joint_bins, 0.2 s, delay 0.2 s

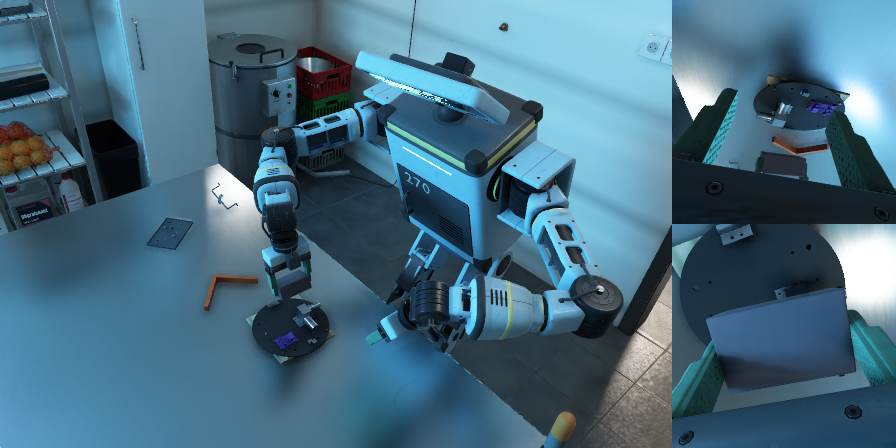R joints 101 23 -87 85 87 -84 -22, 522 -77 140, -7 12 -99, -99 13 8, 87. L joints 97 60 -81 107 105 -66 -50, 474 219 188, 1 -52 -86, 100 0 1, 69. Torso joints 446. Base. Camera 1125 766 1113, -53 -60 -60, -77 63 5

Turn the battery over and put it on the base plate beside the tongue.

126 116 116 114 116 121 124 178 134 123 119 127 104 106 174 161 128 128 128 128
